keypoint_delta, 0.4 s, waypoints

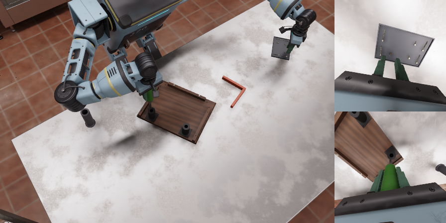R -68 1031 649, 1 100 1, -81 1 -59, 33. L 661 1164 1028, 0 100 -1, 27 1 96, 26. Base. Camera 1961, 1 88 48, 100 -1 0

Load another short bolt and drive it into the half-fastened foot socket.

R500504500470501481523500520 L500500499 B500500500
